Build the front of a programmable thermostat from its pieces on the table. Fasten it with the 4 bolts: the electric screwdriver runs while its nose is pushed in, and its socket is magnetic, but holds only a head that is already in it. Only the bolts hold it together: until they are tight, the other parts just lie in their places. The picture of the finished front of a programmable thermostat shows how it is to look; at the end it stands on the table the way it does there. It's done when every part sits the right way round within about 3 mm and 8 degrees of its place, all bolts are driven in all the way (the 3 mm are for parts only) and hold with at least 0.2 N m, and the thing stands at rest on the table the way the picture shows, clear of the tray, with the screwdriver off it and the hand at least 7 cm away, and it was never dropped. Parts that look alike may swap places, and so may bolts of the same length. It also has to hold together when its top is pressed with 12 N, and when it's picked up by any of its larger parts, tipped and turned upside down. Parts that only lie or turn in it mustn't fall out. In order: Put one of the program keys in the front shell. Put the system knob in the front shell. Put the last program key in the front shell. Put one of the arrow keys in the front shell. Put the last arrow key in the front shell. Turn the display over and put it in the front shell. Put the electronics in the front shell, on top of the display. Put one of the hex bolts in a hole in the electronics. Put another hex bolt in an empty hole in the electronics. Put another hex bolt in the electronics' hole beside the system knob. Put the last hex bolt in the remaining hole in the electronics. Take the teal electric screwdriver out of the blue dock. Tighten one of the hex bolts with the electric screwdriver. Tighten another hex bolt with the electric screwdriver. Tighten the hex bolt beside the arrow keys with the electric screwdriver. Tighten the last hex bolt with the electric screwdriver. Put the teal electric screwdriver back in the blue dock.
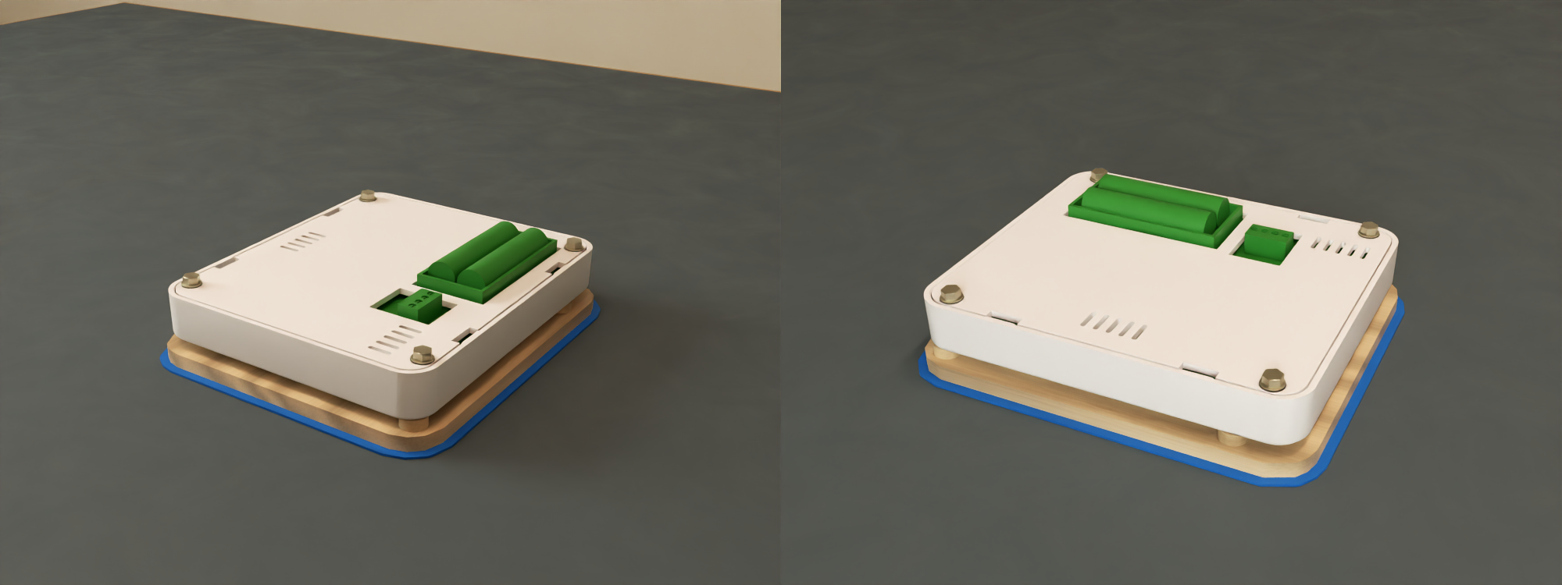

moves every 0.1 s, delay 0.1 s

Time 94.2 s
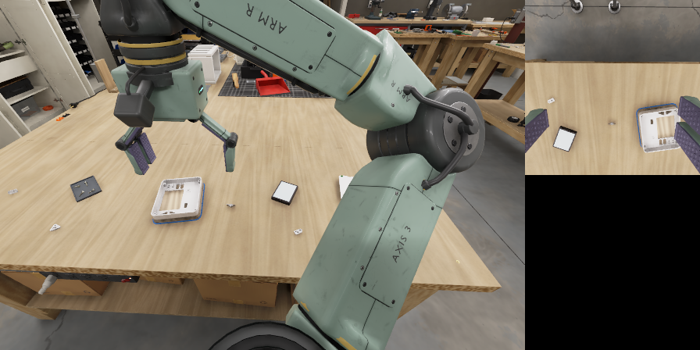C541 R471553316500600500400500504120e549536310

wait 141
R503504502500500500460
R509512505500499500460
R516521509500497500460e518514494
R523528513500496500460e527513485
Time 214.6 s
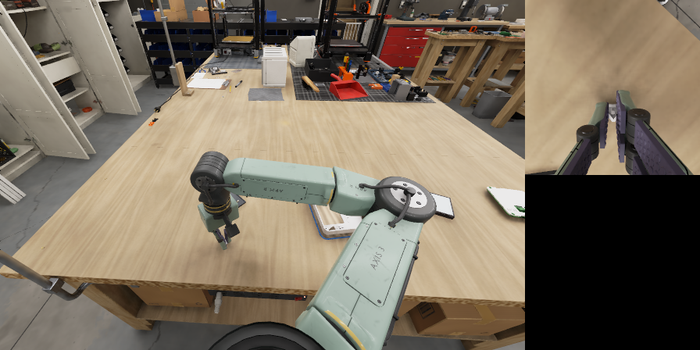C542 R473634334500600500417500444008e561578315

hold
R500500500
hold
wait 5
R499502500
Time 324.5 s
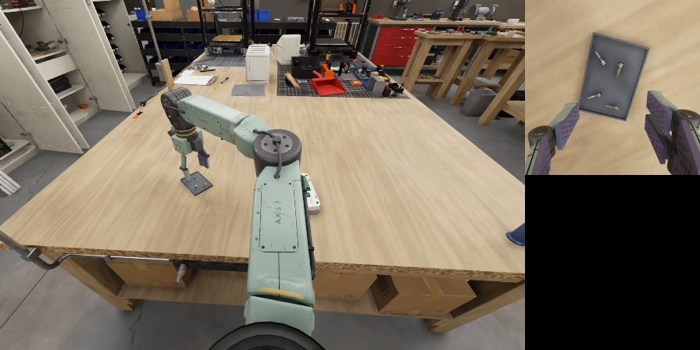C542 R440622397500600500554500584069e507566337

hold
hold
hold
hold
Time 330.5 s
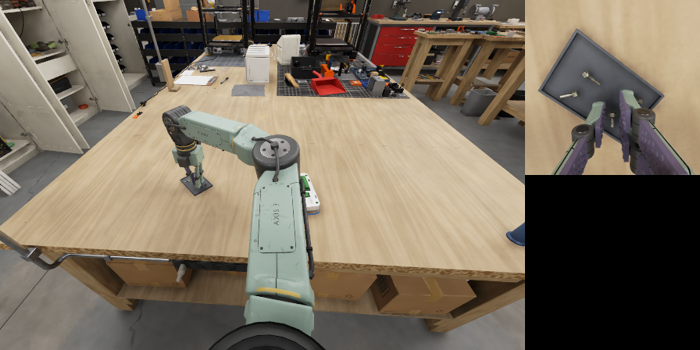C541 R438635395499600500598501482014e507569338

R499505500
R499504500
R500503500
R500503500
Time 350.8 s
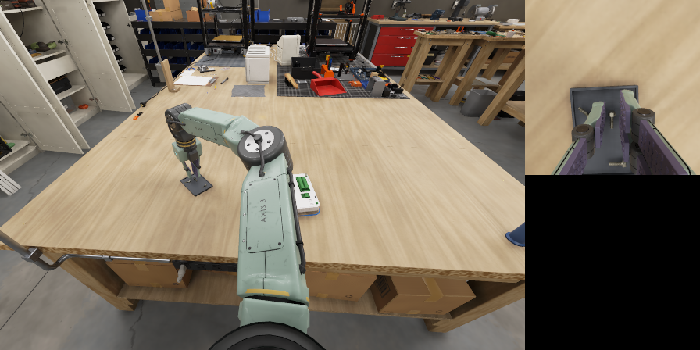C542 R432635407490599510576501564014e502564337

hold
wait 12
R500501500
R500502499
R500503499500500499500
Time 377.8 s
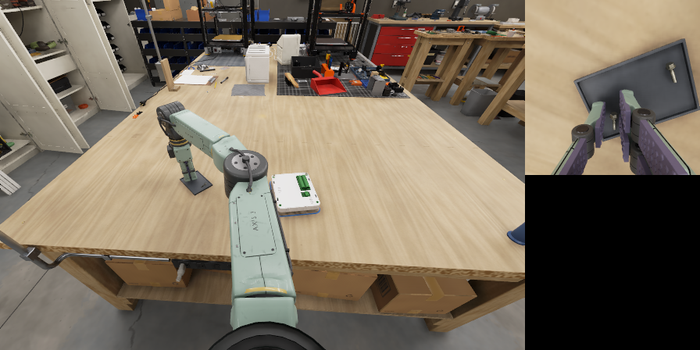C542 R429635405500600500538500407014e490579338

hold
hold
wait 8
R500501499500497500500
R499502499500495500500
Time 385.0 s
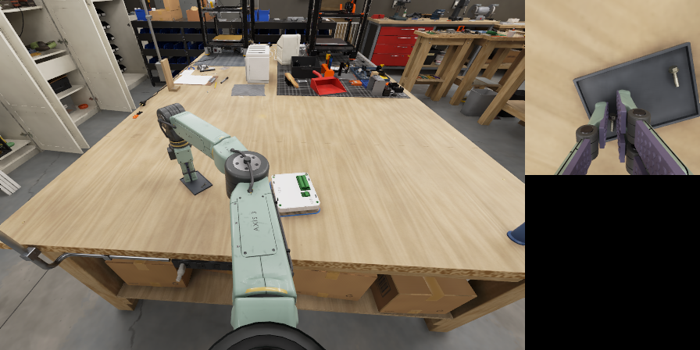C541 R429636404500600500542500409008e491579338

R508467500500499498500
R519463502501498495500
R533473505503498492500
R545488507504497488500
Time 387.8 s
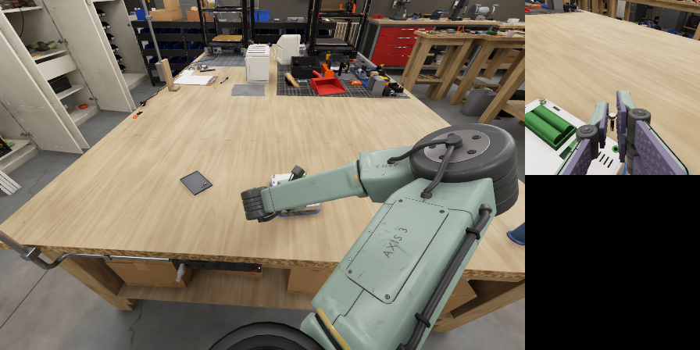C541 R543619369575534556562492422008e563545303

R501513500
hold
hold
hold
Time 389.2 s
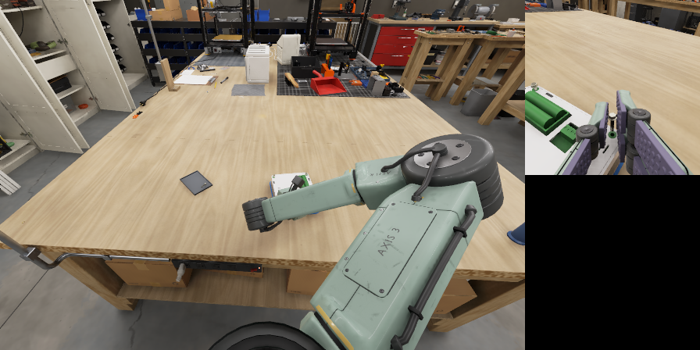C542 R543624368575533557562492422008e564550305

R499504499
R500504501
R500503501
hold
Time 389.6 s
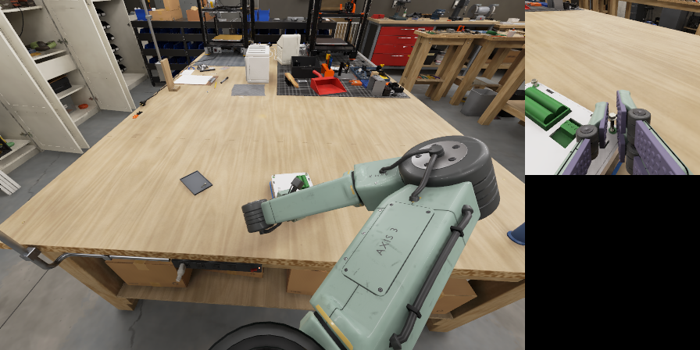C542 R543626367575533557562492422008e563551306

R500501498
hold
R501501500
R501501501
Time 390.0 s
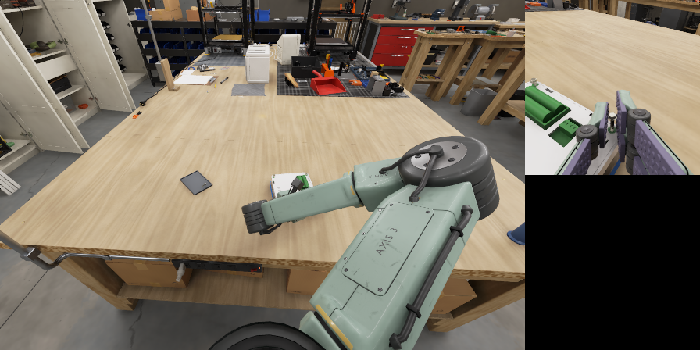C541 R543626367575533557562492422008e564551306

R499500501
hold
R500501500
hold
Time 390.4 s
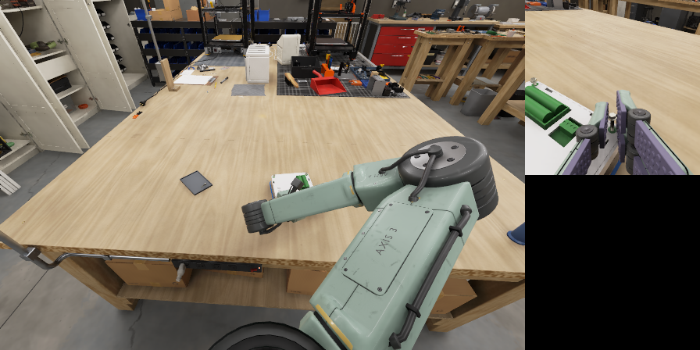C541 R543626367575533557562492422008e563551306

hold
R500501499
hold
hold
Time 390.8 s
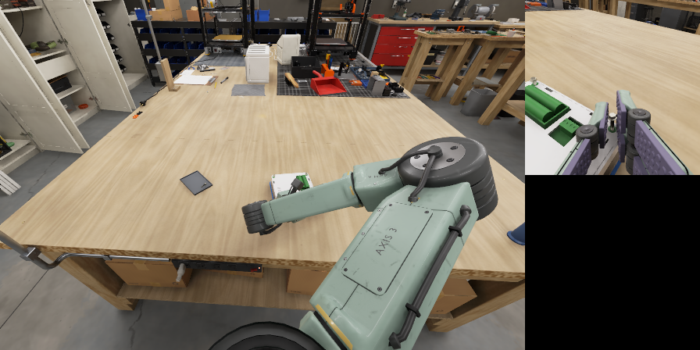C541 R543626367575533557562492422008e564551306

R500501500
hold
R500501500500500500506
hold
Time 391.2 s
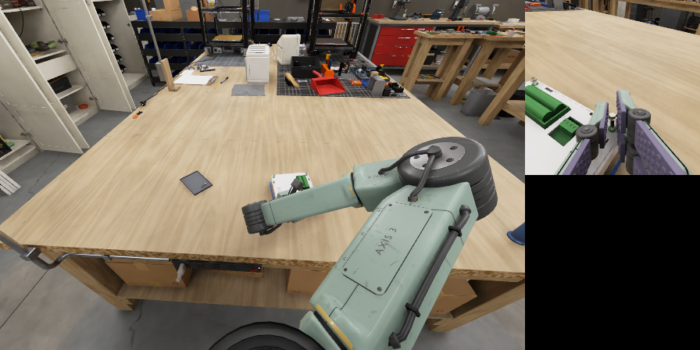C541 R543626367575533557562492422008e564551306

hold
hold
hold
hold
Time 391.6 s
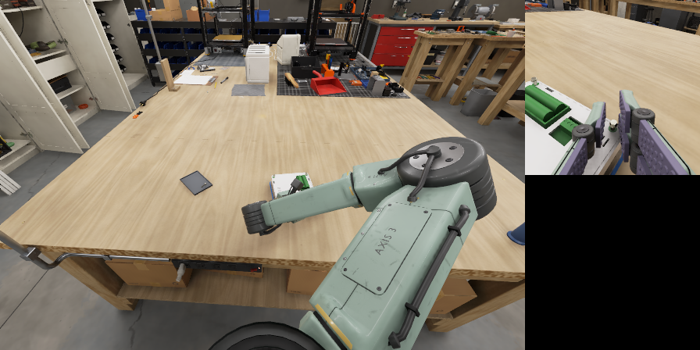C541 R543626367575533557562492422014e563551306

hold
hold
hold
hold
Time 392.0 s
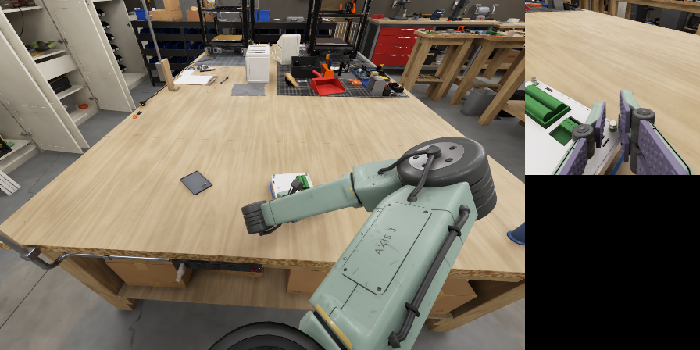C541 R543626367575533557562492422014e563551306

hold
hold
hold
hold
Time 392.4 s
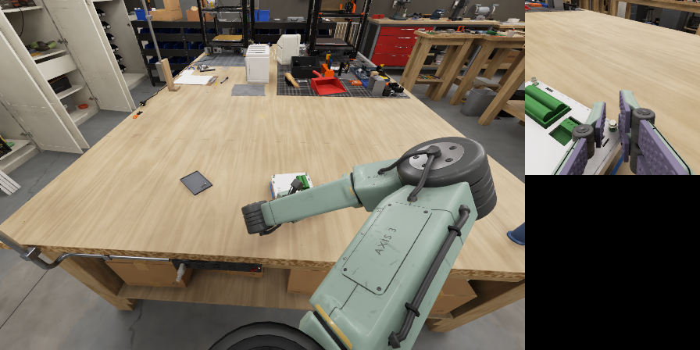C541 R543626367575533557562492422014e563551306

hold
hold
hold
hold
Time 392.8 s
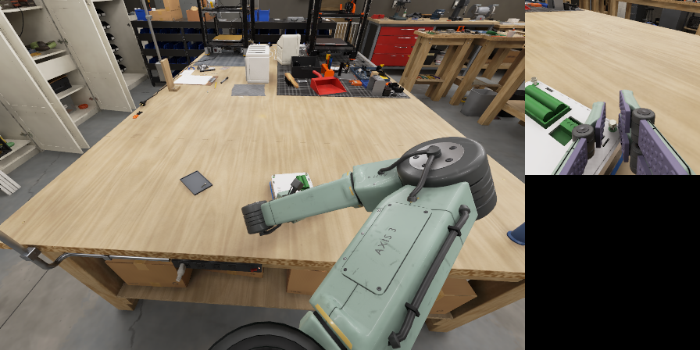C541 R543626367575533557562492422014e563551306

hold
hold
hold
hold
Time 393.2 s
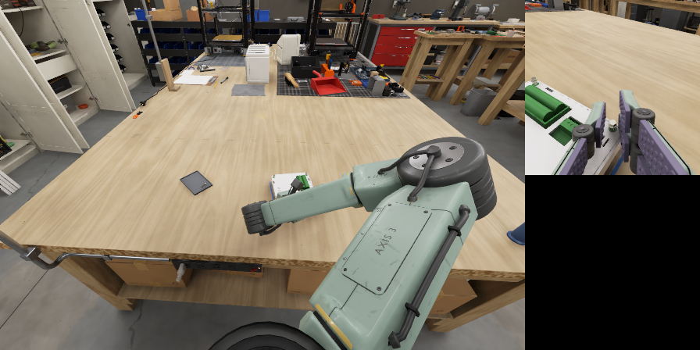C541 R543626367575533557562492422014e563551306

hold
hold
hold
R500496500
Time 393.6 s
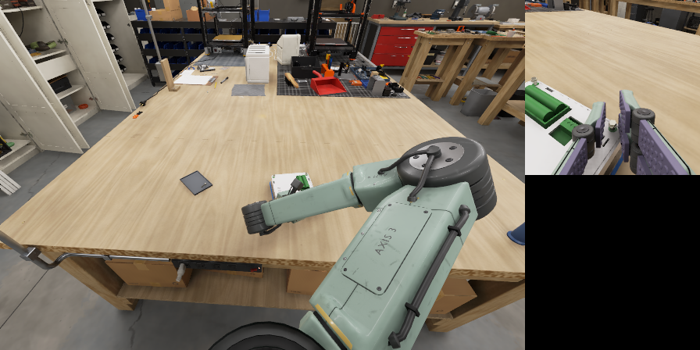C541 R543626367575533557562492422014e563551306

R500485500
R496478506497502501500
R486481520490504504500
R474490533485505507500
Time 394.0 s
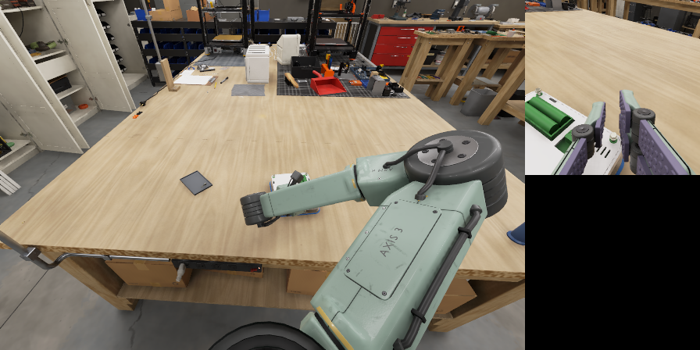C541 R542620369576536554561490421014e563548305

R466497537483504510500
R459502535482503513500
R455503528483502515500
R452503522485501515500
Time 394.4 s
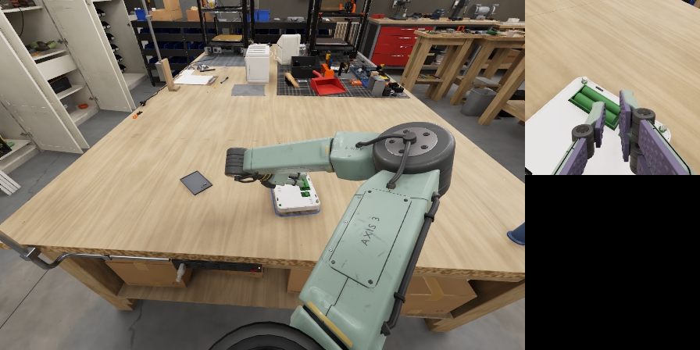C541 R526619384571560537559479422014e555550314

R451504519487500515500
R449505517488500516500
R448504514489499516500
R446504512490498516500
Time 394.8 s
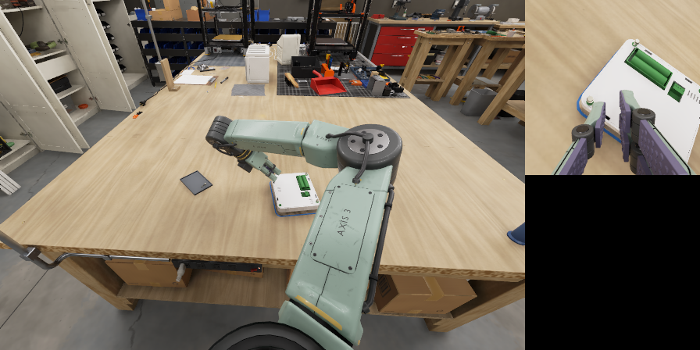C542 R505621391555580522563477425014e544556323

R447504510492498516500
R445503508492498516500
R445503506493498516500
R444503505493498516500
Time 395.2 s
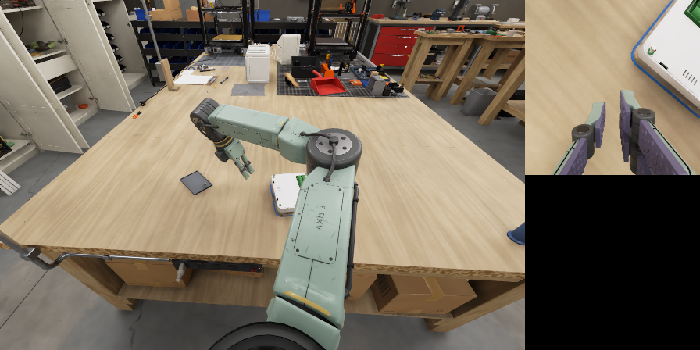C542 R481622395534593512569483430014e532562331

R445501504494498516500
R444501503495498516500
R448503502496499515500
R455508501497499513500
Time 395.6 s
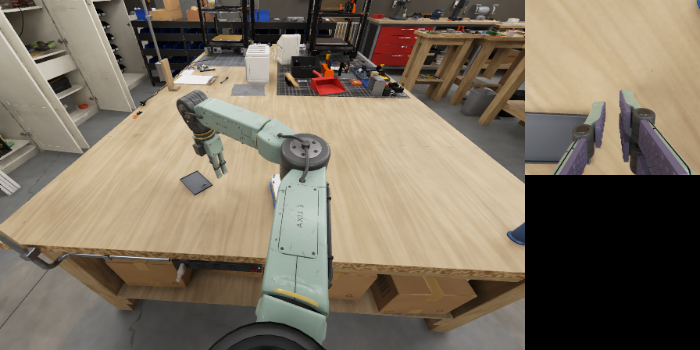C541 R457623397512599503574493433014e520567335

R471515500498499509500
R483521500499499506500
R494522501
R499518501
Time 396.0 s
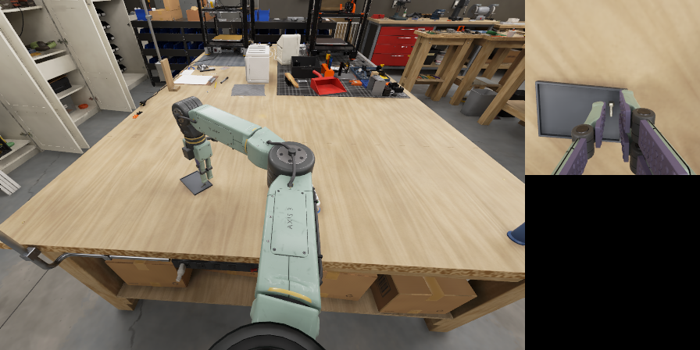C542 R446630397500600500575500434014e514573337

R501510501
hold
hold
hold
hold
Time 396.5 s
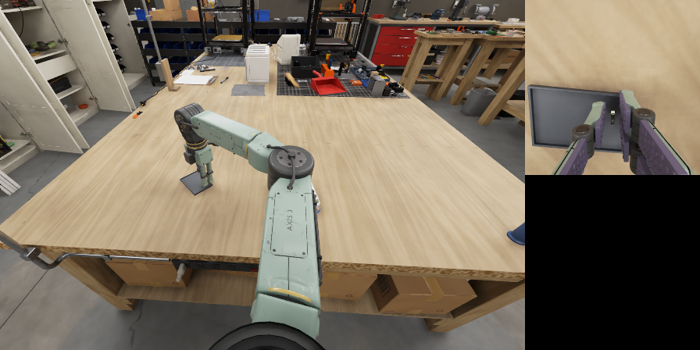C542 R446633397500600500575500434014e514575337

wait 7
R500501500500501500500
R501503500500502500500
R501505500500502500500
R501504500
hold
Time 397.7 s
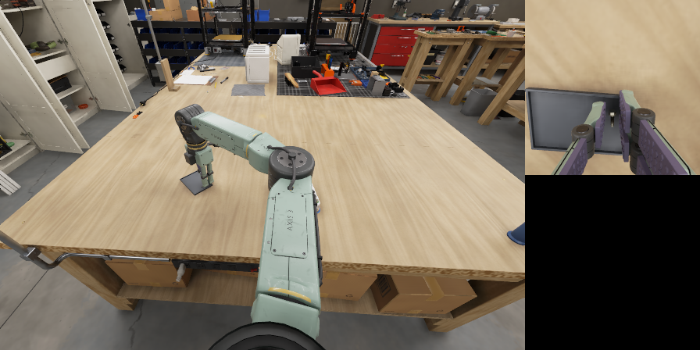C542 R446634397500600500574500432014e514576337

R499500501500497500500
R497500502500492501500
R496500503500489500500
R495500503500487500500
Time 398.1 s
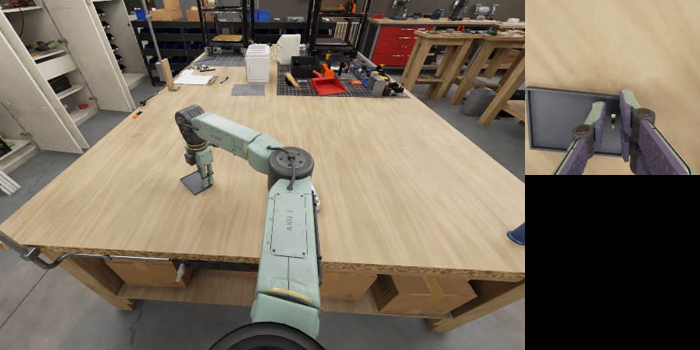C541 R446635397499600500577501436014e514576337

R494500503500485500500
R494501503500484500500
R497501502500489500500
R499500500500495500500
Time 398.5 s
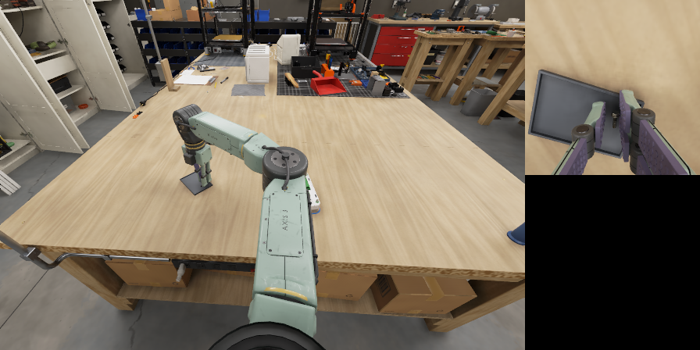C541 R444635399499600500589500454014e511576338

hold
hold
hold
hold
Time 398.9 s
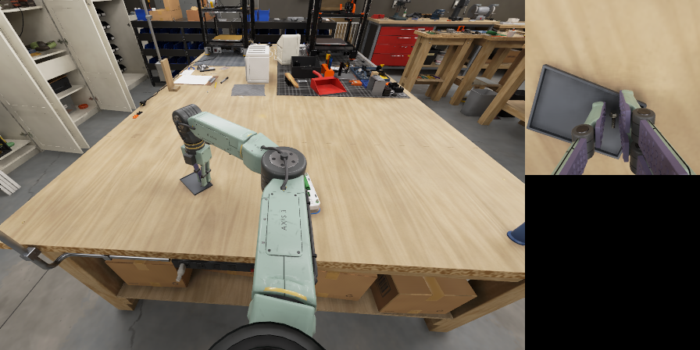C541 R443635399499600500591500458014e510576338

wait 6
R500500500501501500500
R500500499507502497500
R500500498512503494500
R500501498510503495500
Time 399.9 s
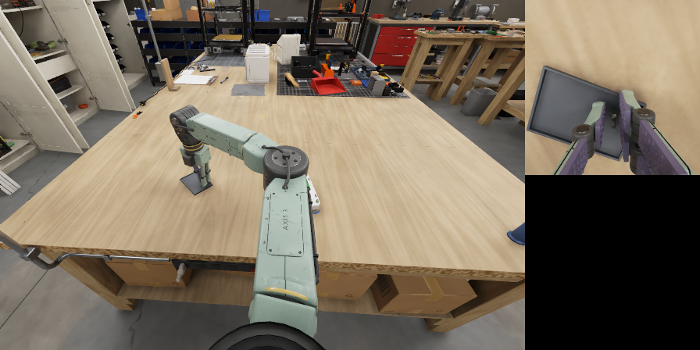C542 R443635398502600506590501456014e512576338

R501503499
hold
R500502500
hold
hold
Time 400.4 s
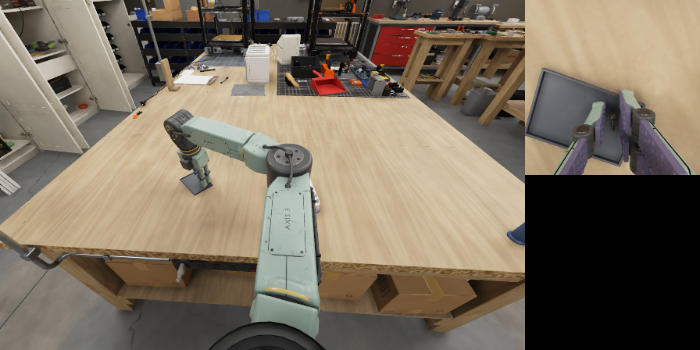C541 R443636398506599512589501454014e513574337

R500502500
hold
hold
hold
R499502500
R499502500500500500493
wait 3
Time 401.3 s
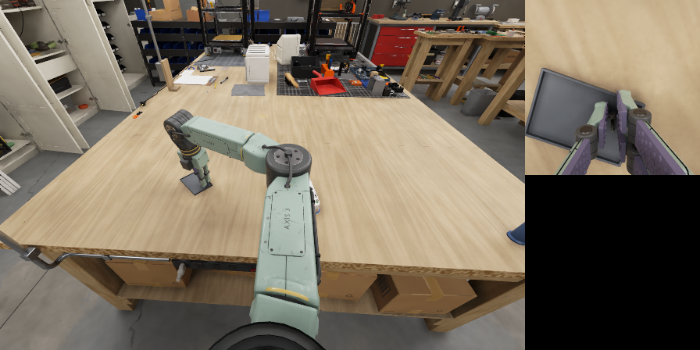C541 R443636398506599512589501454009e513574337

hold
R500502500500500500497
hold
hold
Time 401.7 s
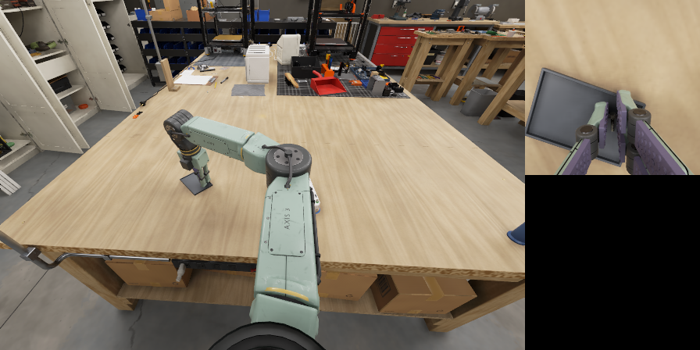C541 R443636398506599512589501454008e513574337

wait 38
R500501500
R500492500
R500479501
R507467506503499500500
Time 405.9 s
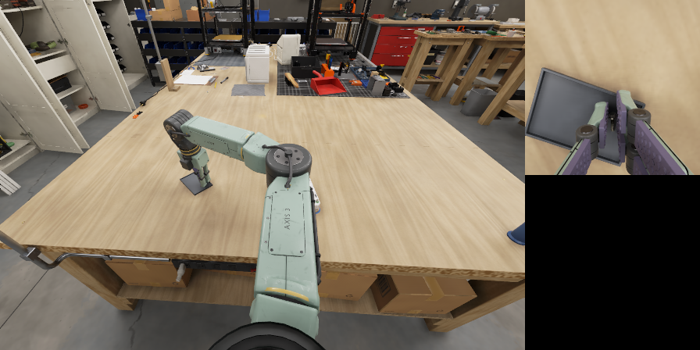C542 R443635398506599512589500454008e513574337

R517464513506499500500
R531475521509499501500
R541489528512498501500
R546497530513497501500e541503490
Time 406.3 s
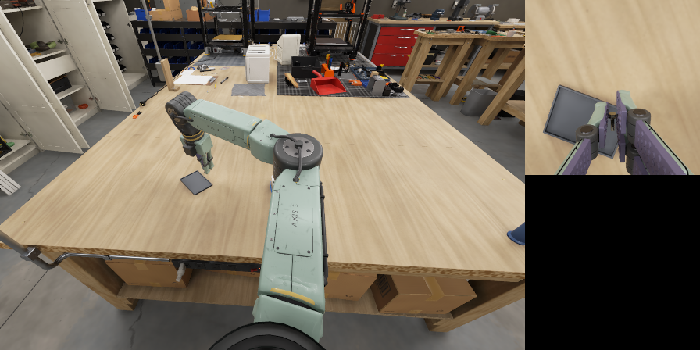C541 R450622403505598520590505456008e519567336

R546499528514497501500
R548499525515496501500
R550501523516495500500
R552498520517494500500
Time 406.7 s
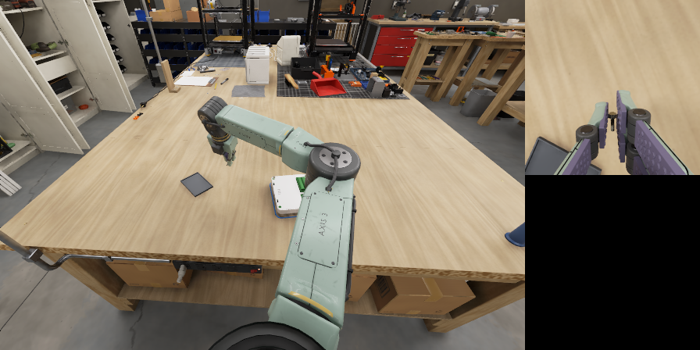C541 R470623415502592540591514462008e536570331

R550497515517493499500
R552497510518491498500
R552497505519489498500
R552496497520487497500
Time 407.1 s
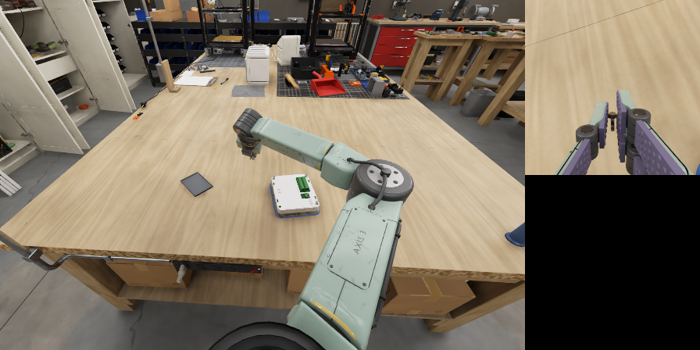C541 R492622422498579562595521477008e556573319

R550495488521485496500
R543496477521483496500
R536498467521482496500
R526497458521482496500e534523429
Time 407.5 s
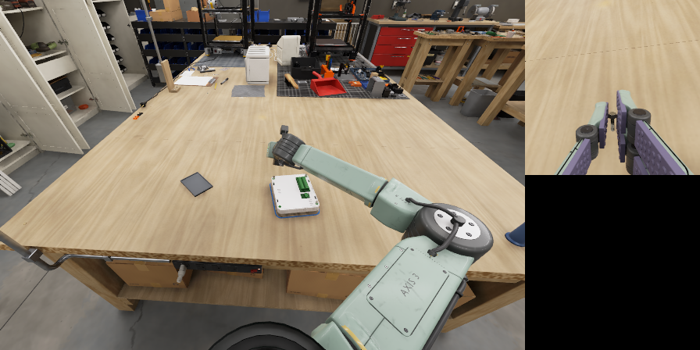C542 R513620418486557581598519504008e577581297

R518496452519483496500
R510496449517484496500
R504497447516485497500e511518435
R498497447514485498500e506514440
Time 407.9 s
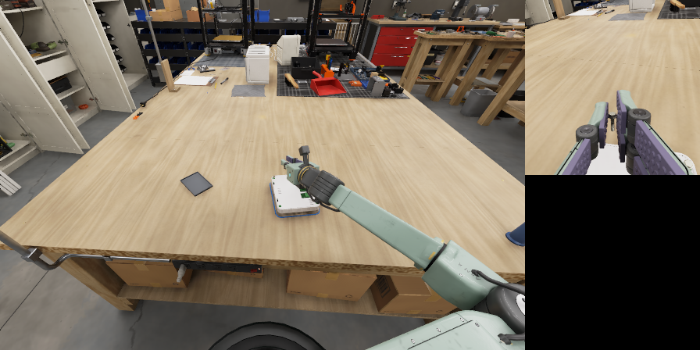C541 R521617398467534588594507532008e589589267

R493497448512485499500
R488499449510486499500
R486502450507487498500
R488509460504489498500
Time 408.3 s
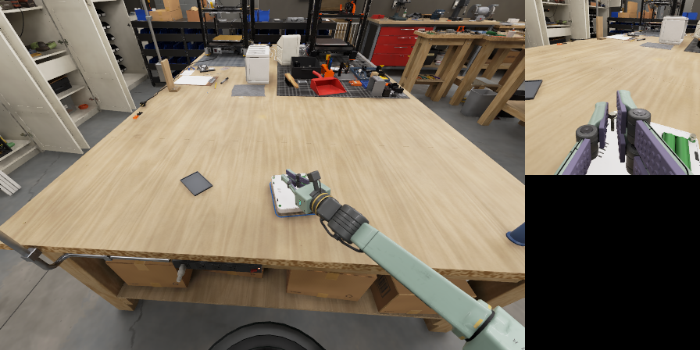C542 R519615375450518585586497551008e590591243

R491516473502492498500
R495521487501495499500
R498522495
R500516499
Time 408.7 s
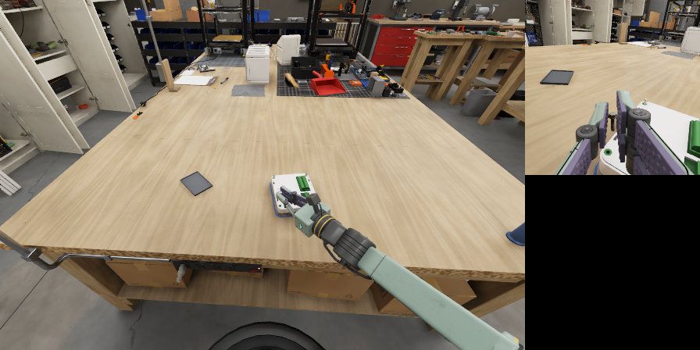C542 R515620362441515580579491560008e590586235

hold
hold
hold
hold
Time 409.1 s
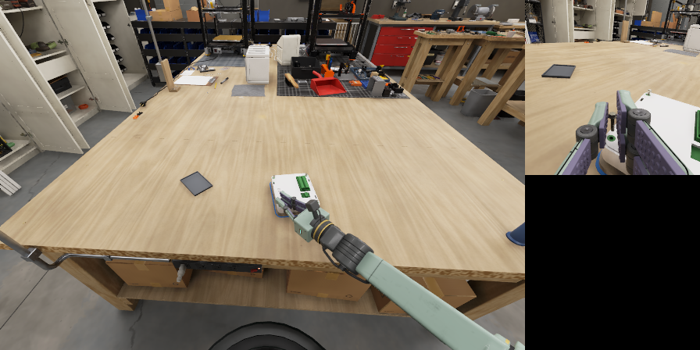C541 R515624362441515579579491561008e590588236

hold
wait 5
R499502500
R499504499
R500506499
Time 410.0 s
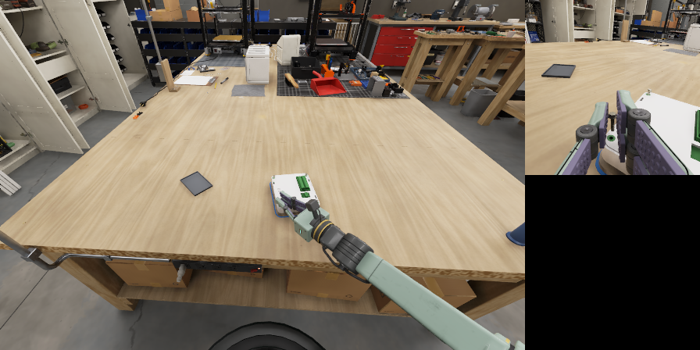C541 R515625362441515579579492561008e590588236

R500506499
R500505500
R500504501
hold
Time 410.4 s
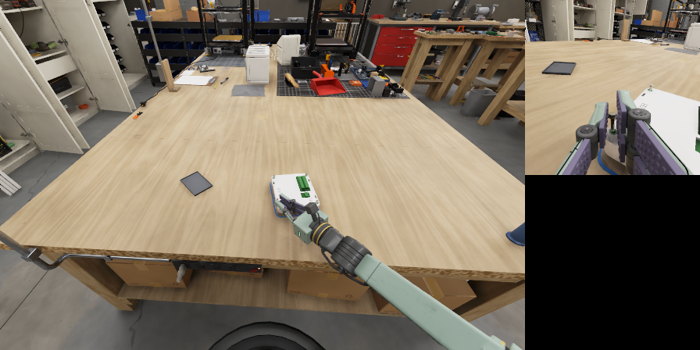C542 R515627362441515579579492561008e590590236

R500501499
hold
R500500500
R501500501
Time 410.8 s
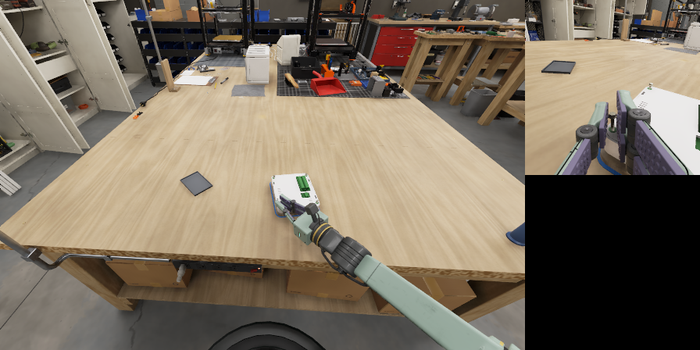C542 R515628362441515579579491561008e590590236

R500500501
R499500501
R499501500
hold
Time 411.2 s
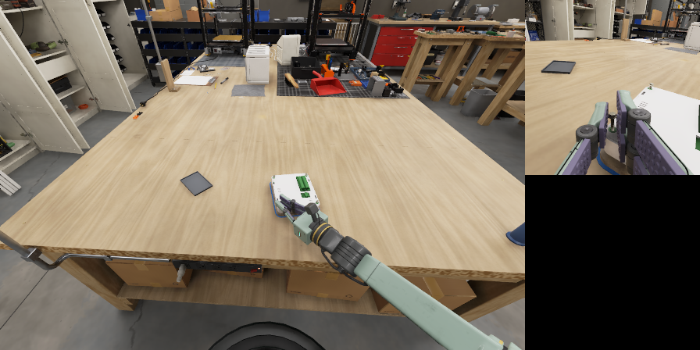C541 R515628362441515579579492561008e590590236

R500501500
R500501500
hold
hold
